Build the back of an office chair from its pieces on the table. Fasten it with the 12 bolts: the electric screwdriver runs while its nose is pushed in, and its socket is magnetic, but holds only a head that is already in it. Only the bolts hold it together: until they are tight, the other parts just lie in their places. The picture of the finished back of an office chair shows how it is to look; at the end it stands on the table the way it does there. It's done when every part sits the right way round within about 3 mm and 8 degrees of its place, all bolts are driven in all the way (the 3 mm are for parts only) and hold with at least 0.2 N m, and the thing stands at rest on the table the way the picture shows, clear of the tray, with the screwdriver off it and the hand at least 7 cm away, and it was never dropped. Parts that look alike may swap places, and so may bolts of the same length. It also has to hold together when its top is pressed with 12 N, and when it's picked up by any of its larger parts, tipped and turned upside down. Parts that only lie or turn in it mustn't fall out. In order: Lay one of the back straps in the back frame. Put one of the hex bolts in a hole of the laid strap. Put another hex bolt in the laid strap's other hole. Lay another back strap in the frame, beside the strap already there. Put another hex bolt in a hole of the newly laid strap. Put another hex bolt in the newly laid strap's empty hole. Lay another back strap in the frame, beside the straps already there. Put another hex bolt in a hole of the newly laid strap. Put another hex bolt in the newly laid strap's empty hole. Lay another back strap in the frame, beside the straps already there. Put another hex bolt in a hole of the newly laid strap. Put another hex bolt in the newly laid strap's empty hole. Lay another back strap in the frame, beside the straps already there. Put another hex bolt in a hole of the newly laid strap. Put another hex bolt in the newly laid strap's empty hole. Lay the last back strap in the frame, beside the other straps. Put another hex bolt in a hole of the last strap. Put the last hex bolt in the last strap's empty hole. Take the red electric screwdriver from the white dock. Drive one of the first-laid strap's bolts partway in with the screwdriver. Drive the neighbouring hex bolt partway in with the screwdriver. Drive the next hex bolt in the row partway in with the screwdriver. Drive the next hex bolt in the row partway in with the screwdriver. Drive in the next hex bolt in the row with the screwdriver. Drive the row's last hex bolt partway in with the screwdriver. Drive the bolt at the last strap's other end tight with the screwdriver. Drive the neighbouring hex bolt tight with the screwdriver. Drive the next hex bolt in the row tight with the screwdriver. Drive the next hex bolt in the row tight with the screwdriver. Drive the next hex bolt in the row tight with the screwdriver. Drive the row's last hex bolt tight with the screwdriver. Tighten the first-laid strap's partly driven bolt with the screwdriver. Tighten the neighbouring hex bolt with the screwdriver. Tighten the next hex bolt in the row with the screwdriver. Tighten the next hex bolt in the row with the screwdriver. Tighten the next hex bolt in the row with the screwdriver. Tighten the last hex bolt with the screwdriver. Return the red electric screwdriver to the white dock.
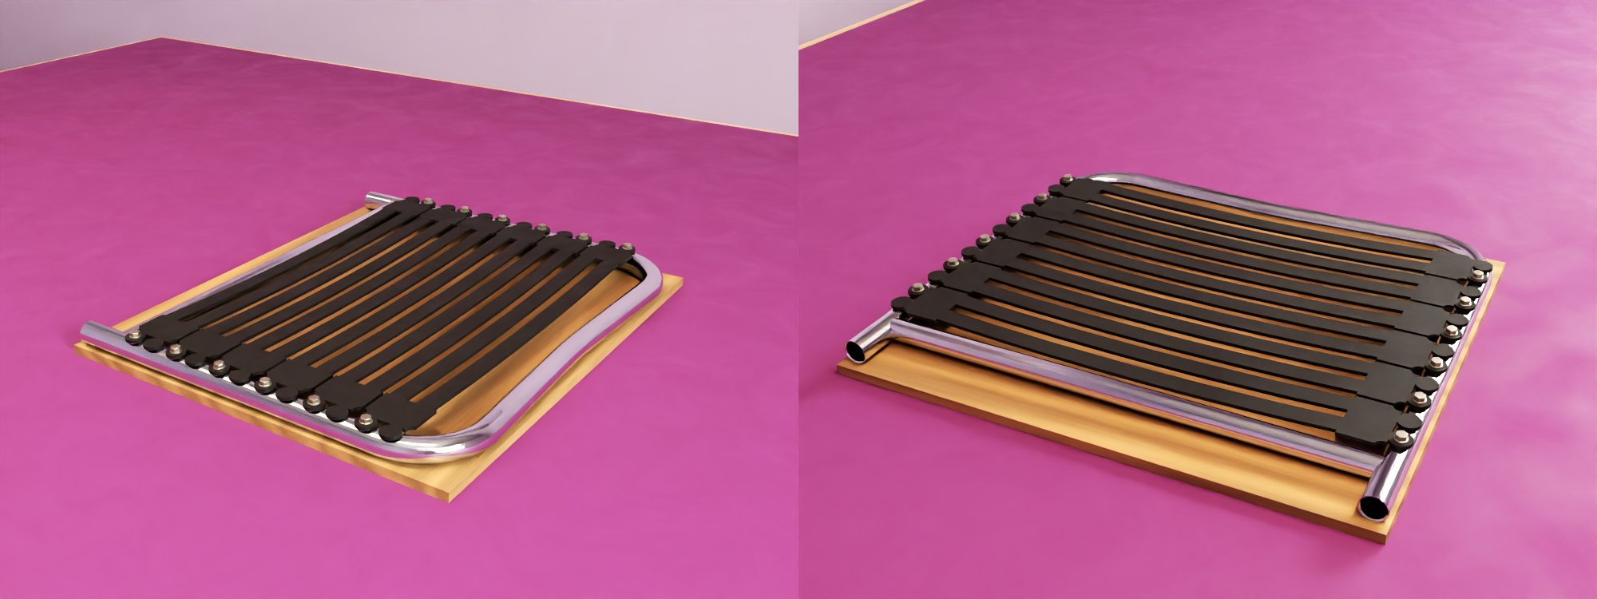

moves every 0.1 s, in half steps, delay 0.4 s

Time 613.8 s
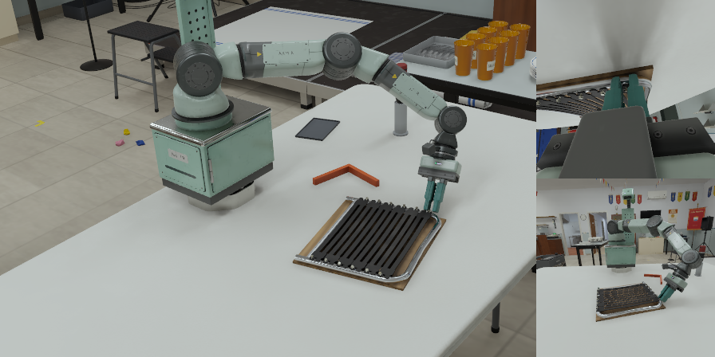C528 R586744649470580449586500450011e537657705

hold
hold
hold
hold
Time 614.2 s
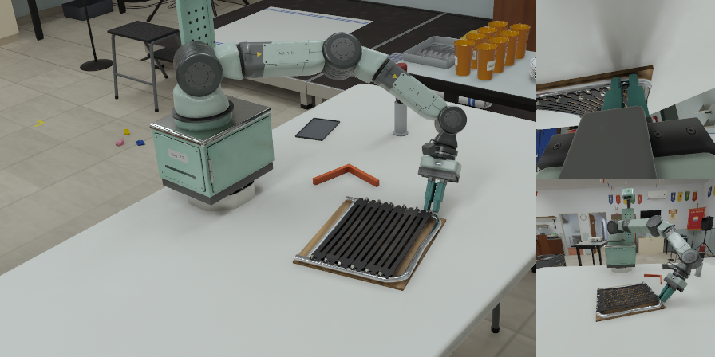C528 R586744649470580449586500450011e537657705

hold
hold
hold
hold
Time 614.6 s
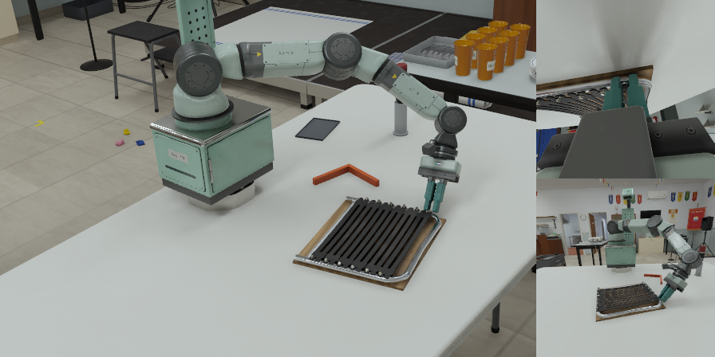C528 R586744649470580449586500450011e537657705

hold
hold
hold
hold
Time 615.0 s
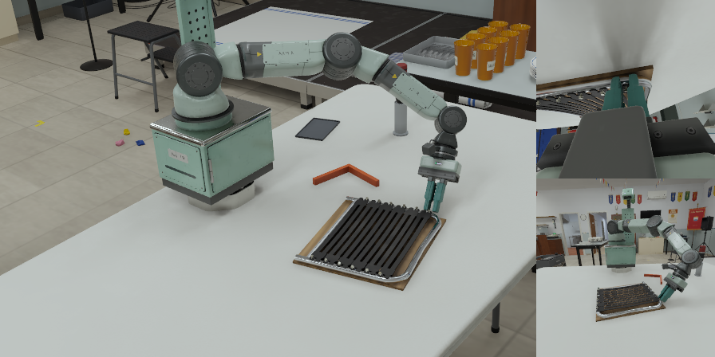C528 R586744649470580449586500450011e537657705

hold
hold
hold
hold
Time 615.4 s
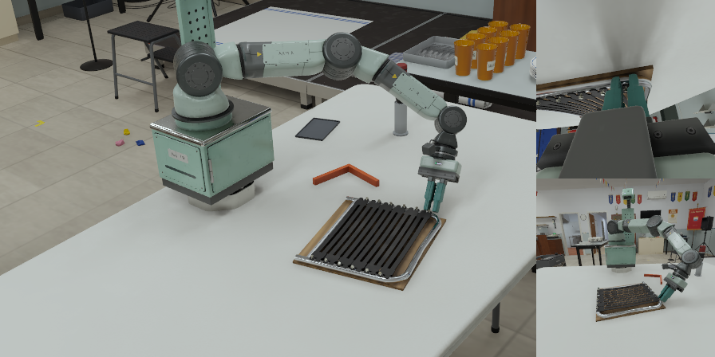C528 R586744649470580449586500450011e537657705

hold
hold
hold
hold
